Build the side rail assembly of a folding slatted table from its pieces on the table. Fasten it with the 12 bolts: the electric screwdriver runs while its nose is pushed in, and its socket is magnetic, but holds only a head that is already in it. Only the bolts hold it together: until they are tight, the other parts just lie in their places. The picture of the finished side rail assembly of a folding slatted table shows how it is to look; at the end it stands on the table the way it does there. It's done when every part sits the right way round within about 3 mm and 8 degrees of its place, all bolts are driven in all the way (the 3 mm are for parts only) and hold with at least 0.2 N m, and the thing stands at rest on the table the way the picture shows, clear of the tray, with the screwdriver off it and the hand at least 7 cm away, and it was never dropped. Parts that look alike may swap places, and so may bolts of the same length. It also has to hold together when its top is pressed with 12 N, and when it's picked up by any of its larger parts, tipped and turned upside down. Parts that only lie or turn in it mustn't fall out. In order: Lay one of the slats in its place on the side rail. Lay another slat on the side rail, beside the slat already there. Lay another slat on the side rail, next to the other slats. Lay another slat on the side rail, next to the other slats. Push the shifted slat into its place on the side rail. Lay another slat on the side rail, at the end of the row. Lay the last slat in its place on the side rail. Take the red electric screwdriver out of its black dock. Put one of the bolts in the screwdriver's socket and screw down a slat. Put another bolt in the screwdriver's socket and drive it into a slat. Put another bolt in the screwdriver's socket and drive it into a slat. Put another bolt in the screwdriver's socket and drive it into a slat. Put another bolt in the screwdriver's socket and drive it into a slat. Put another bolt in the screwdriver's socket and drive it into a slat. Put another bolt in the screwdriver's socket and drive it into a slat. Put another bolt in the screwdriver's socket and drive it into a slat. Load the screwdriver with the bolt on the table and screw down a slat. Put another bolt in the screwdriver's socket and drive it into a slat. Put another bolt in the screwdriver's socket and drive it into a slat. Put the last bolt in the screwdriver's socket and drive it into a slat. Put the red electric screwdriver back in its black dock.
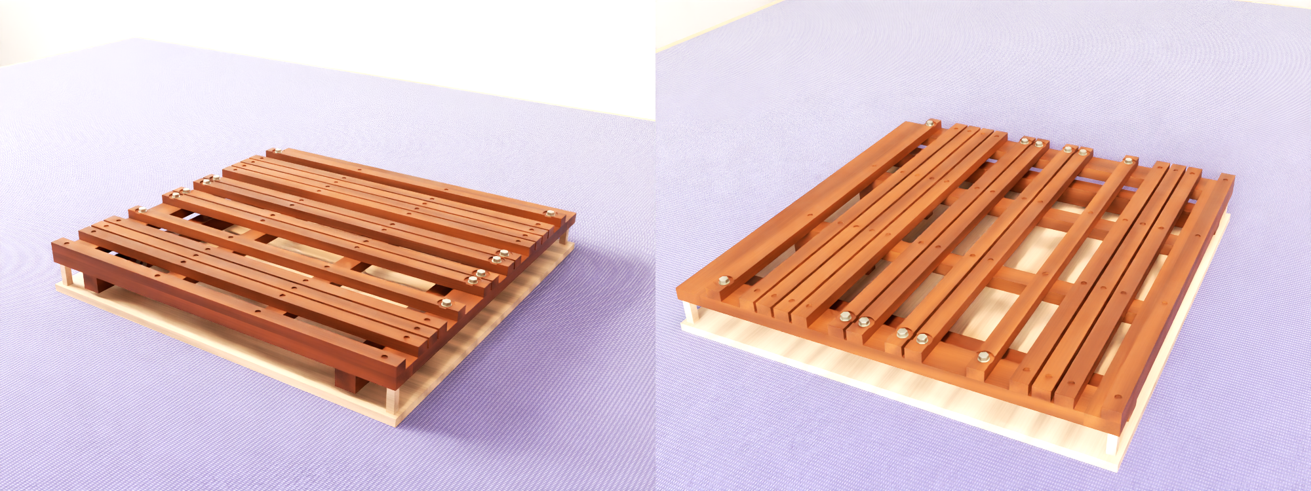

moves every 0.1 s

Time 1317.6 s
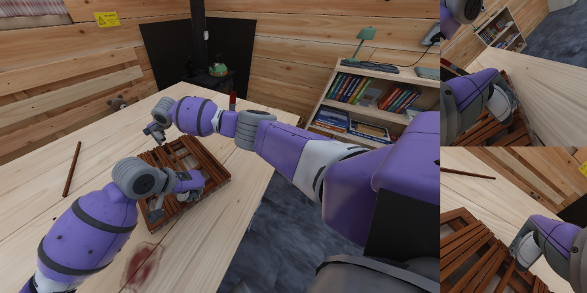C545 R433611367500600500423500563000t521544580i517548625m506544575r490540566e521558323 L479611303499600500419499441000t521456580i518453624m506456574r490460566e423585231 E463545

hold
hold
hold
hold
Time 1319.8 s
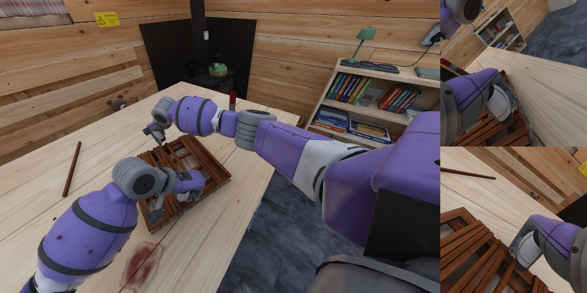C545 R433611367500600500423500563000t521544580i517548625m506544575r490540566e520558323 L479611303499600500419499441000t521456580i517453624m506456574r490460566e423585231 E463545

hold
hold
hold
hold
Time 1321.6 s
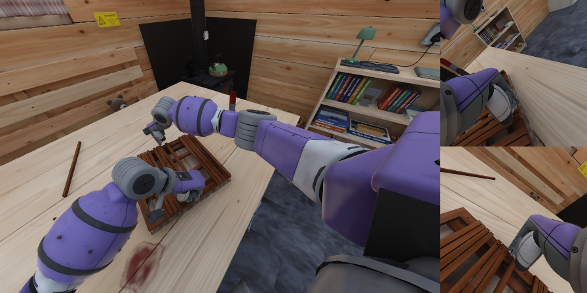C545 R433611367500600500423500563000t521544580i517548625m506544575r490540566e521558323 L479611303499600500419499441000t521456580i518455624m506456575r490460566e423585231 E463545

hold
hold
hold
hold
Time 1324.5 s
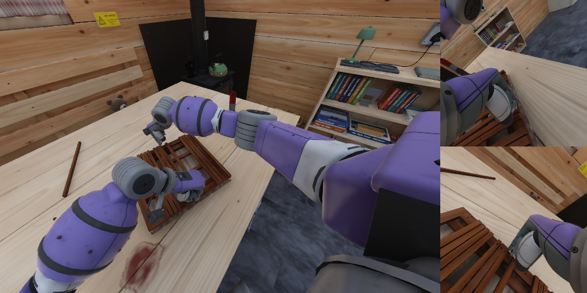C545 R433611367500600500423500563000t521544580i517548625m506544575r490540566e521558323 L479611303499600500419499441000t521456580i517453624m506456574r490460566e423585231 E463545

hold
hold
hold
hold
hold
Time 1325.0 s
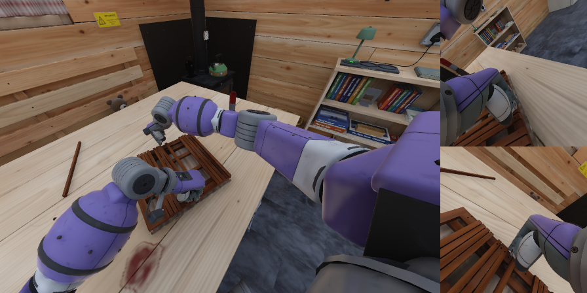C545 R433611367500600500423500563000t521544580i517548624m506544575r490540566e520558323 L479611303499600500419499441000t521456580i517453624m506456574r490460566e423585231 E463545

hold
hold
hold
hold
hold
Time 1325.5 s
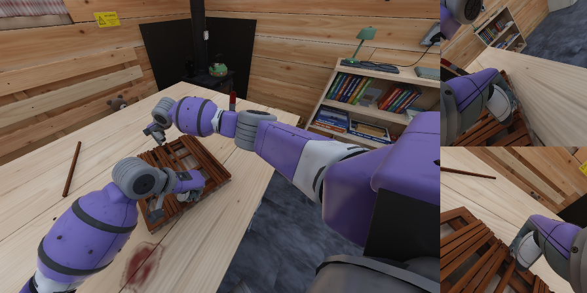C545 R433612367500600500423500563000t521544580i517549625m506544575r490540566e521558323 L479612303499600500419499441000t521456580i517453624m506456574r490460566e423585231 E463545

hold
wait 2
Li500498501
Li500497501
hold
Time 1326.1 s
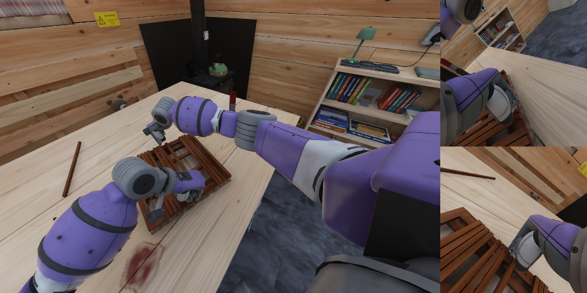C545 R433611367500600500423500563000t521544580i517548625m506544575r490540566e521558323 L479611303499600500419499441000t521456580i517452625m506456574r490460566e423585231 E463545

Li500499500
Li500501500
hold
hold
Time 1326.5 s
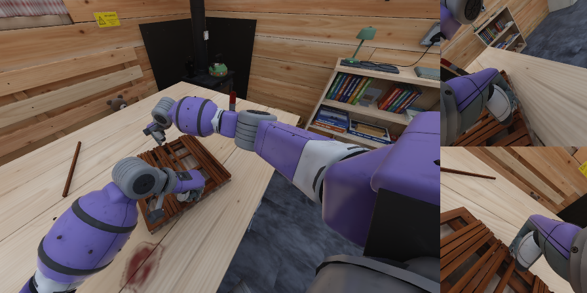C545 R433611367500600500423500563000t521544580i517548625m506544575r490540566e521558323 L479611303499600500419499441000t521456580i518452625m506456574r490460566e423585231 E463545

Li500501500
hold
hold
hold
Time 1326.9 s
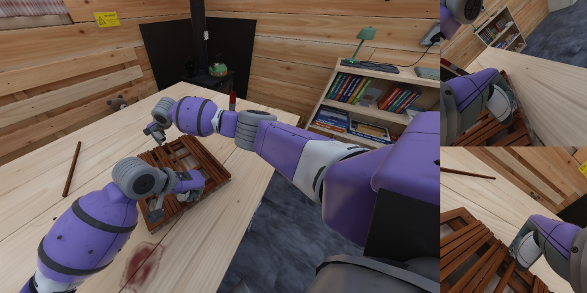C545 R433611367500600500423500563000t521544580i517548625m506544575r490540566e521558323 L479611303499600500419499441000t521456580i518453624m506456574r490460566e423585231 E463545

Li499499500
hold
hold
hold
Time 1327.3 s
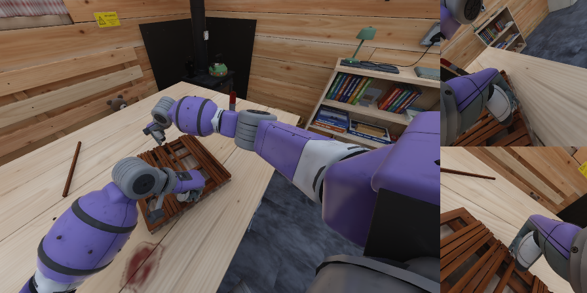C545 R433611367500600500423500563000t521544580i517548625m506544575r490540566e521558323 L479611303499600500419499441000t521456580i518455624m506456575r490460566e423585231 E463545

hold
hold
hold
hold
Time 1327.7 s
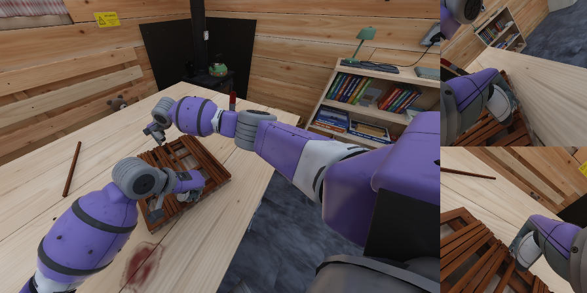C545 R433611367500600500423500563000t521544580i517548625m506544575r490540566e520558323 L479612303499600500419499441000t521456580i518455624m506456575r490460566e423585231 E463545

hold
hold
hold
hold
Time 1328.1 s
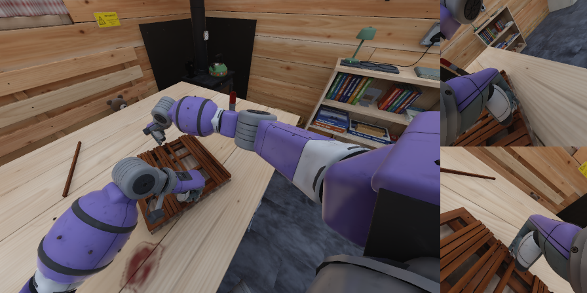C545 R433611367500600500423500563000t521544580i517548625m506544575r490540566e521558323 L479611303499600500419499441000t521456580i518455624m506456575r490460566e423585231 E463545

hold
Li500498501
Li500497501
hold
Li499498501
hold
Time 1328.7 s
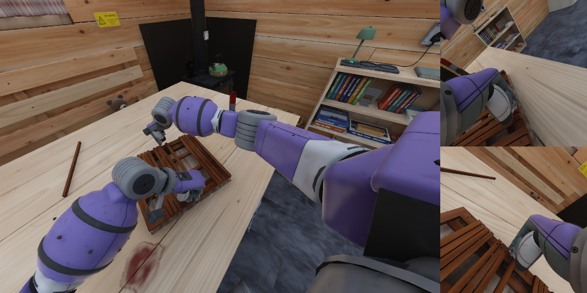C545 R433611367500600500423500563000t521544580i517548625m506544575r490540566e520558323 L479611303499600500419499441000t521456580i518454624m506456575r490460566e423585231 E463545

hold
hold
hold
hold
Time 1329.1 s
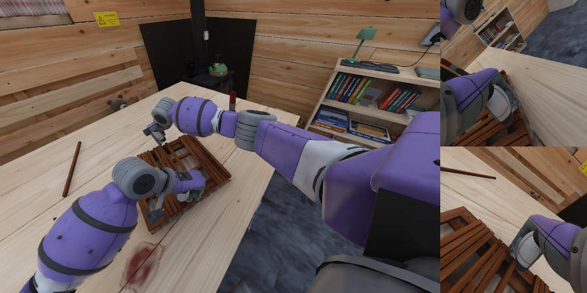C545 R433612367500600500423500563000t521544580i517549625m506544575r490540566e521558323 L479611303499600500419499442000t521456580i517453624m506456574r490460566e423585231 E463545

hold
Li500501500
hold
Li500499500
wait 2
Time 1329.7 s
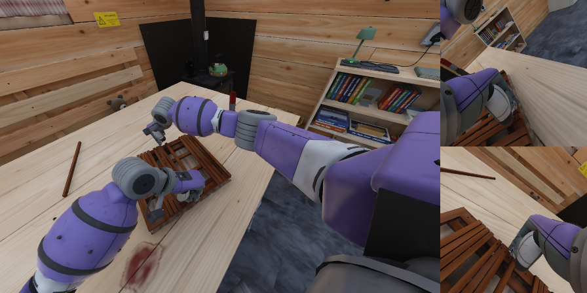C545 R433611367500600500423500563000t521544580i517548625m506544575r490540566e521558323 L479611303499600500419499441000t521456580i518455624m506456575r490460566e423585231 E463545

hold
Li500498501
Li499497501
hold
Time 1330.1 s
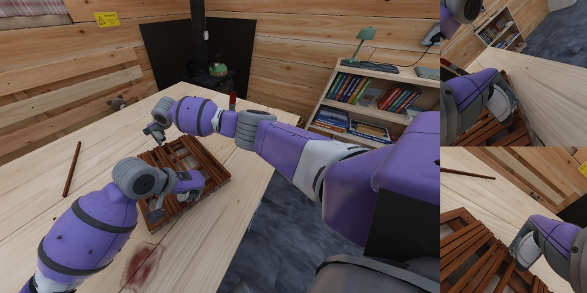C545 R433611367500600500423500563000t521544580i517548625m506544575r490540566e521558323 L479611303499600500419499441000t521456580i518454624m506456575r490460566e423585231 E463545

hold
hold
hold
hold
Li500497501
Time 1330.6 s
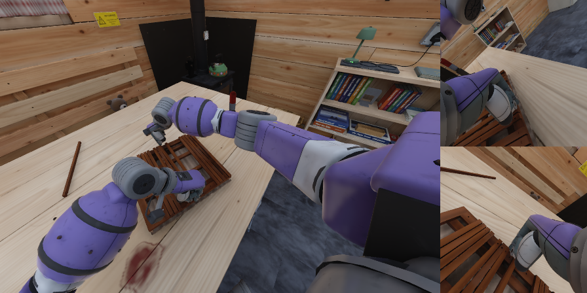C545 R433612367500600500423500563000t521544580i517549625m506544575r490540566e521558323 L479611303499600500419499441000t521456580i517454624m506456574r490460566e423585231 E463545

hold
Li499497501
hold
L500501500i500499500
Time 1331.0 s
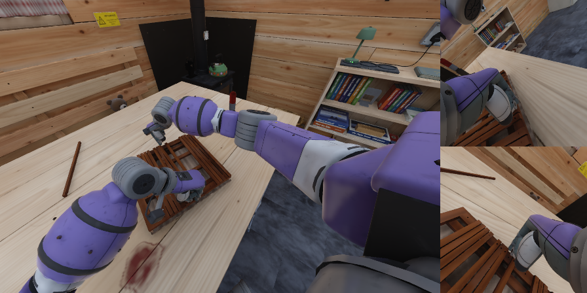C545 R433611367500600500423500563000t521544580i517548625m506544575r490540566e521558323 L479611303499600500419499441000t521456580i517451625m506456574r490460566e423585231 E463545

hold
hold
Li500501500
Li499500500
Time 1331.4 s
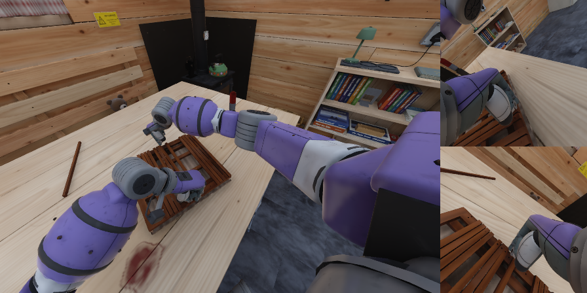C545 R433611367500600500423500563000t521544580i517548625m506544575r490540566e521558323 L479612303499600500419499441000t521456580i517452625m506456574r490460566e423585231 E463545

Li500501500
hold
hold
Li500499500
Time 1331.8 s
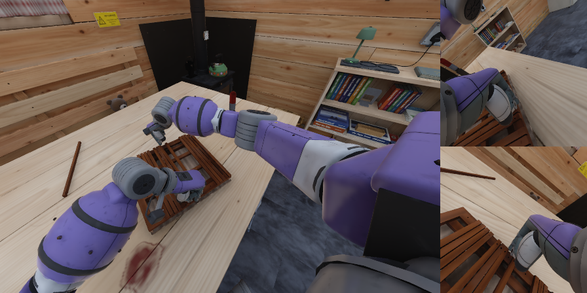C545 R433611367500600500423500563000t521544580i517548625m506544575r490540566e521558323 L479612303499600500419499441000t521456580i518453624m506456574r490460566e423585231 E463545

hold
hold
Li500498501
Li499497501
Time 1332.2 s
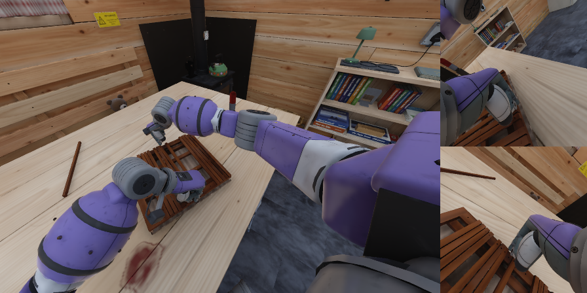C545 R433611367500600500423500563000t521544580i517548625m506544575r490540566e520558323 L479612303499600500419499441000t521456580i518454624m506456575r490460566e423585231 E463545

hold
hold
hold
hold
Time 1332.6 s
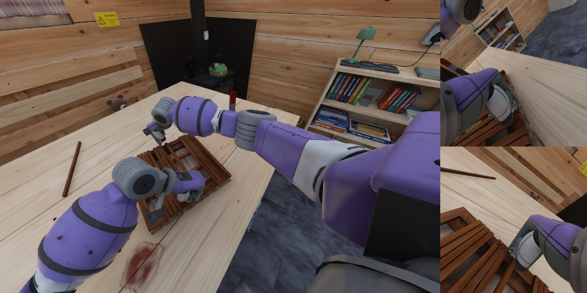C545 R433612367500600500423500563000t521544580i517548625m506544575r490540566e521558323 L479612303499600500419499441000t521456580i517454624m506456575r490460566e423585231 E463545

hold
hold
hold
hold
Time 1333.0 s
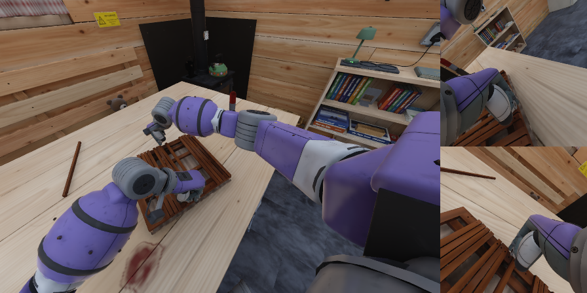C545 R433611367500600500423500563000t521544580i517548625m506544575r490540566e521558323 L479611303499600500419499441000t521456580i517454624m506456575r490460566e423585231 E463545

hold
hold
hold
hold
hold
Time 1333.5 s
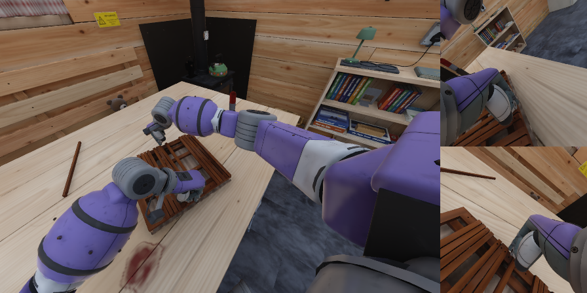C545 R433612367500600500423500563000t521544580i517548625m506544575r490540566e521558323 L479612303499600500419499441000t521456580i517454624m506456575r490460566e423585231 E463545

hold
hold
hold
hold
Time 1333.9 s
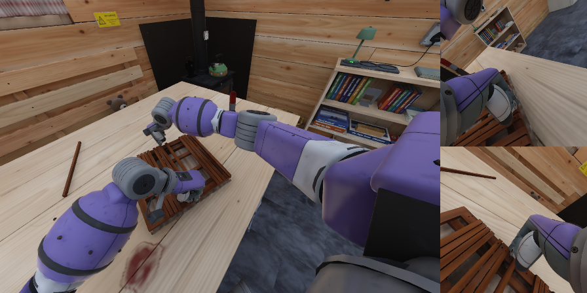C545 R433612367500600500423500563000t521544580i517548625m506544575r490540566e521558323 L479612303499600500419499441000t521456580i518454624m506456574r490460566e423585231 E463545

hold
hold
hold
Li500497501
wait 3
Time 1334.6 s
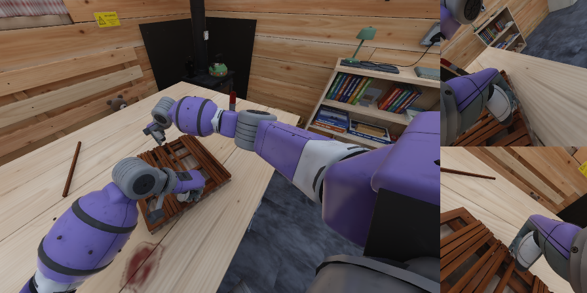C545 R433612367500600500423500563000t521544580i517548625m506544575r490540566e521558323 L479612303499600500419499441000t521456580i518453624m506456574r490460566e423585231 E463545

hold
Li499498501
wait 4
Li499499500
hold
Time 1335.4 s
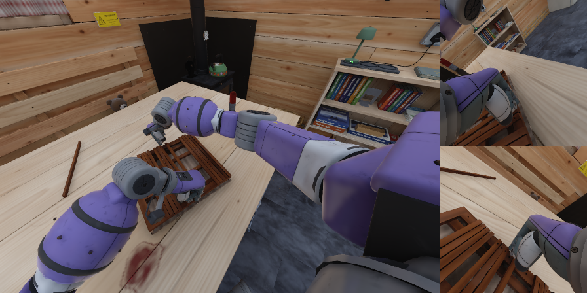C545 R433612367500600500423500563000t521544580i517549625m506544575r490540566e521558323 L479612303499600500419499442000t521456580i517453624m506456574r490460566e423585231 E463545

Li499500500
Ri500498499 Li499499501
hold
Ri500499500
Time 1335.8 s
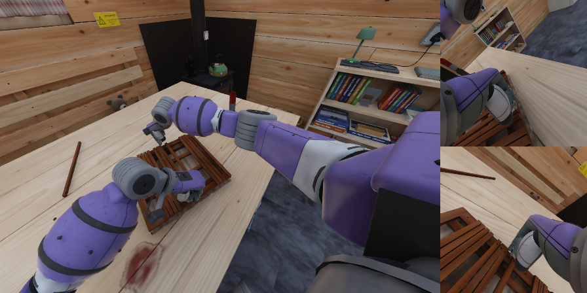C545 R433611367500600500423500563000t521544580i517547624m506544575r490540566e521558323 L479612303499600500419499441000t521456580i517453624m506456574r490460566e423585231 E463545

Li500499500
Li500499500
hold
hold
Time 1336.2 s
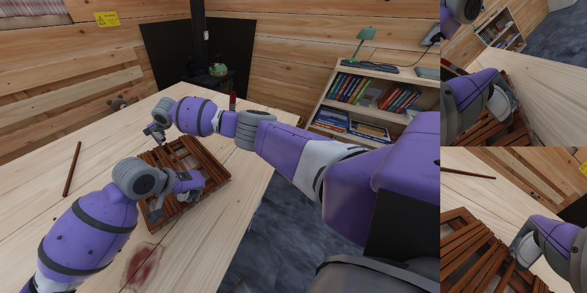C545 R433611367500600500423500563000t521544580i517548625m506544575r490540566e521558323 L479612303499600500419499441000t521456580i518455623m506456575r490460566e423585231 E463545

Li500498501
Li499497501
hold
hold
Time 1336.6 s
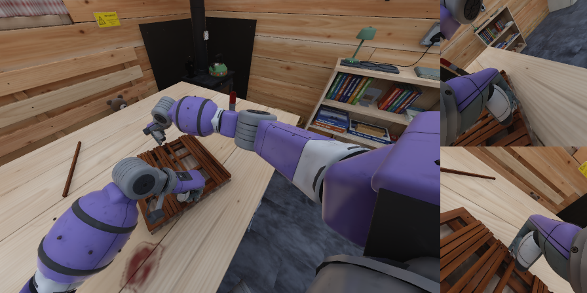C545 R433611367500600500423500563000t521544580i517548624m506544575r490540566e521558323 L479612303499600500419499441000t521456580i517454624m506456575r490460566e423585231 E463545

hold
hold
Ri500499500
Li500498501
Li500497501
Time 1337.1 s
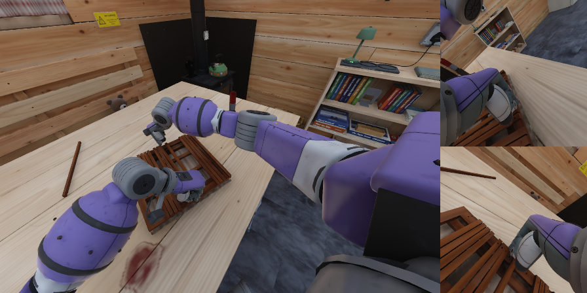C545 R433612367500600500423500563000t521544580i517549625m506544575r490540566e521558323 L479612303499600500419499441000t521456580i518453624m506456574r490460566e423585231 E463545

hold
Li499499500
hold
hold
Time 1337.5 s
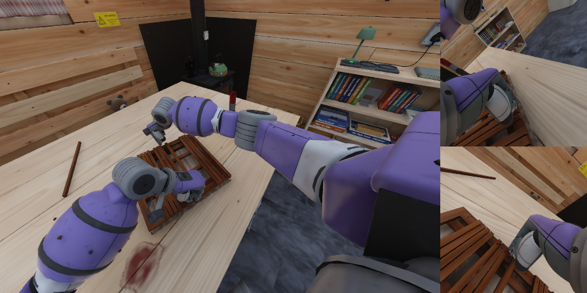C545 R433612367500600500423500563000t521544580i517547624m506544575r490540566e520558323 L479612303499600500419499441000t521456580i517452624m506456574r490460566e423585231 E463545

Li500501500
hold
Ri500501500
Li500499500
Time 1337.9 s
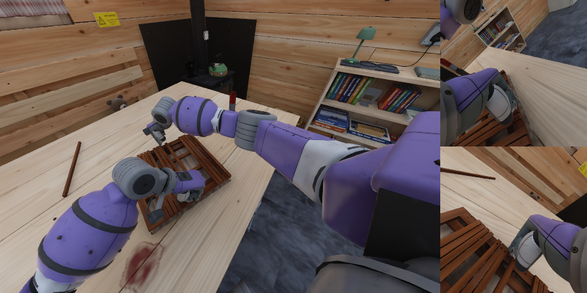C545 R433611367500600500423500563000t521544580i518546624m506544575r490540566e520558323 L479612303499600500419499441000t521456580i517453624m506456574r490460566e423585231 E463545

Li500499500
hold
Ri500502501 Li500498501
Ri499504502
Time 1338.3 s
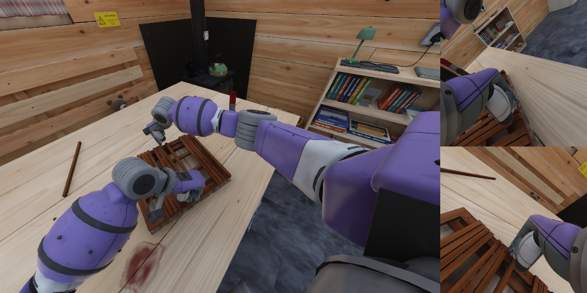C545 R433611367500600500423500563000t521544580i518545624m506544575r490540566e521558323 L479612303499600500419499441000t521456580i518454624m506456575r490460566e423585231 E463545

hold
hold
hold
Li499499500
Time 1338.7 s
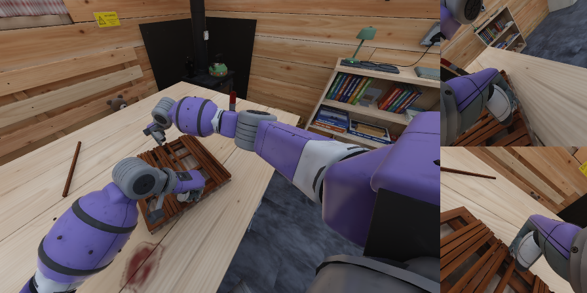C545 R433612367500600500423500563000t521544580i518546624m506544575r490540566e521558323 L479612303499600500419499441000t521456580i518453624m506456574r490460566e423585231 E463545

hold
Ri499503501
Ri500502501
hold
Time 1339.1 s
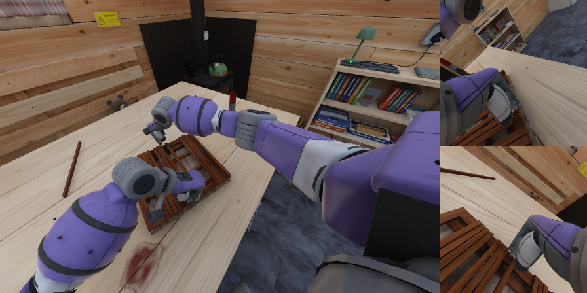C545 R433611367500600500423500563000t521544580i517547624m506544575r490540566e521558323 L479612303499600500419499441000t521456580i518454624m506456575r490460566e423585231 E463545

hold
hold
hold
hold
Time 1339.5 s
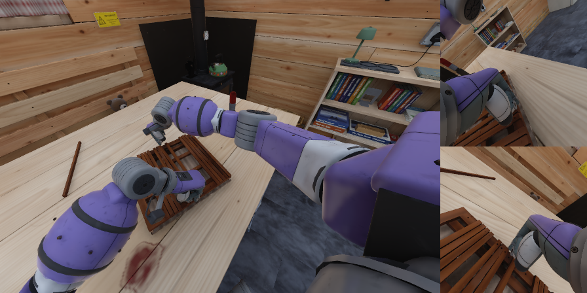C545 R433611367500600500423500563000t521544580i517548625m506544575r490540566e521558323 L479612303499600500419499441000t521456580i518455624m506456575r490460566e423585231 E463545

hold
hold
hold
hold
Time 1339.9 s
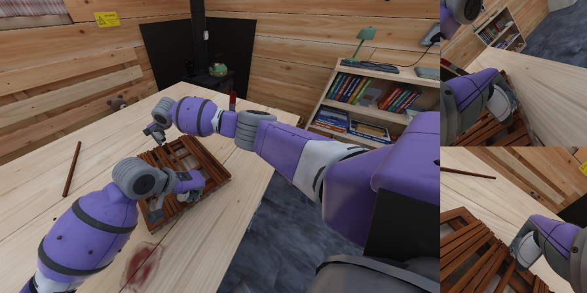C545 R433612367500600500423500563000t521544580i517549625m506544575r490540566e521558323 L479612303499600500419499441000t521456580i518455623m506456574r490460566e423585231 E463545

Li500498501
hold
Ri500498499
Li499497501
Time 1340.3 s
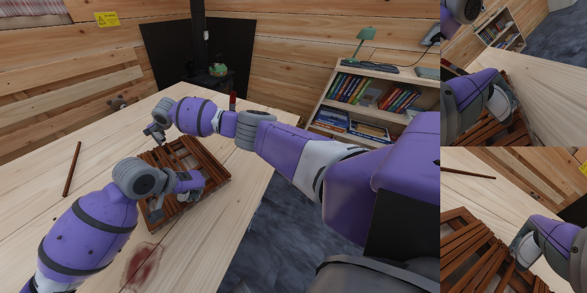C545 R433612367500600500423500563000t521544580i517549625m506544575r490540566e521558323 L479612303499600500419499441000t521456580i518454624m506456574r490460566e423585231 E463545

hold
Ri499501500 Li499496501
Ri500499500 Li500498501
Li500499500
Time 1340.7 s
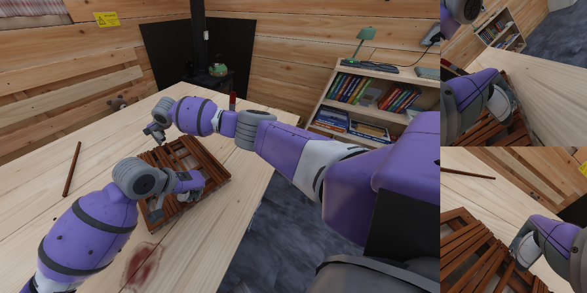C545 R433612367500600500423500563000t521544580i517549625m506544575r490540566e520558323 L479612303499600500419499441000t521456580i517452625m506456574r490460566e423585231 E463545

Li500499500
Li500501500
hold
Li500502500
